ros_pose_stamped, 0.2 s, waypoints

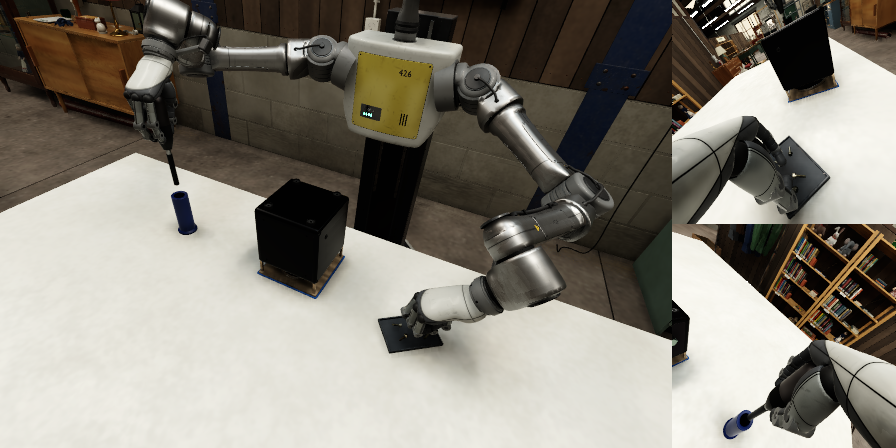R 633 -345 272, -1 0 -100, 98 18 -1, 27, tips 15 28 134, 26 70 135, 7 71 135, -12 47 60. L 654 298 34, -13 -6 -99, -39 92 0, 6, tips 17 -34 122, 19 -67 123, 7 -47 80, -11 -44 71. Base. Camera 1117 276 599, -73 -30 -62, -43 90 7
right_pose: {position: {x: 0.6332, y: -0.3452, z: 0.2722}, orientation: {x: -0.640, y: -0.769, z: 0.003, w: 0.001}}
right_gripper: {position: 0.0268}
right_thumb: {thumb_x: 0.0148, thumb_y: 0.0276, thumb_z: 0.1340}
right_index: {index_x: 0.0259, index_y: 0.0705, index_z: 0.1354}
right_middle: {middle_x: 0.0067, middle_y: 0.0707, middle_z: 0.1354}
right_ring: {ring_x: -0.0116, ring_y: 0.0470, ring_z: 0.0600}
left_pose: {position: {x: 0.6541, y: 0.2978, z: 0.0336}, orientation: {x: 0.200, y: -0.977, z: 0.016, w: 0.071}}
left_gripper: {position: 0.0062}
left_thumb: {thumb_x: 0.0171, thumb_y: -0.0345, thumb_z: 0.1218}
left_index: {index_x: 0.0187, index_y: -0.0672, index_z: 0.1232}
left_middle: {middle_x: 0.0068, middle_y: -0.0467, middle_z: 0.0801}
left_ring: {ring_x: -0.0107, ring_y: -0.0436, ring_z: 0.0714}
base: {forward: 0.0000, left: 0.0000, turn_left: 0.000}

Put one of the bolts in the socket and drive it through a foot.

right_pose: {position: {x: 0.6330, y: -0.3451, z: 0.2730}, orientation: {x: -0.640, y: -0.769, z: 0.003, w: 0.002}}
right_gripper: {position: 0.0120}
right_thumb: {thumb_x: 0.0158, thumb_y: 0.0566, thumb_z: 0.1240}
right_index: {index_x: 0.0235, index_y: 0.0549, index_z: 0.1303}
right_middle: {middle_x: 0.0056, middle_y: 0.0561, middle_z: 0.1293}
right_ring: {ring_x: -0.0116, ring_y: 0.0471, ring_z: 0.0600}
left_pose: {position: {x: 0.6531, y: 0.2978, z: 0.0326}, orientation: {x: 0.200, y: -0.977, z: 0.016, w: 0.071}}
left_gripper: {position: 0.0065}
left_thumb: {thumb_x: 0.0176, thumb_y: -0.0342, thumb_z: 0.1220}
left_index: {index_x: 0.0187, index_y: -0.0671, index_z: 0.1232}
left_middle: {middle_x: 0.0067, middle_y: -0.0468, middle_z: 0.0803}
left_ring: {ring_x: -0.0107, ring_y: -0.0439, ring_z: 0.0716}
